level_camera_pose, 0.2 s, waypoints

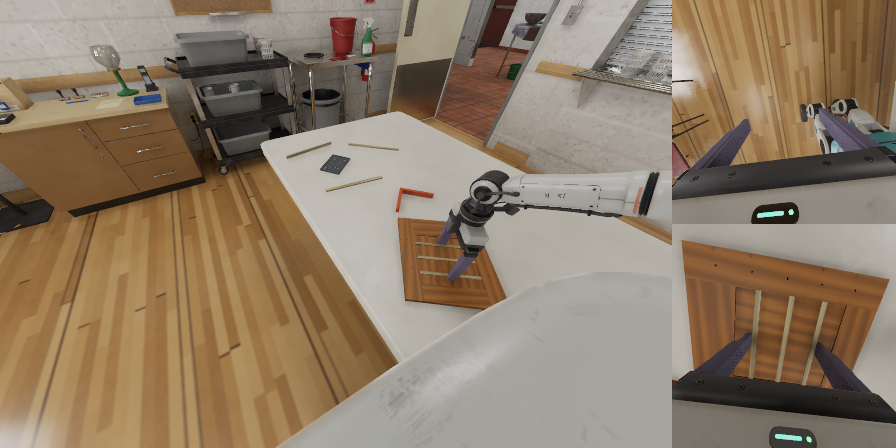R 333 552 393, 0 100 0, -11 0 -99, 117. L -454 181 -33, 0 100 1, 88 -1 47, 128. Base. Head -28 46. Camera 571, 0 72 69, 100 0 0
R583638348500600500489500401117 L386545242500600501588499547128 B500500500 E500500

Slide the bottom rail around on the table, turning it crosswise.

R581638347500600500502500400106
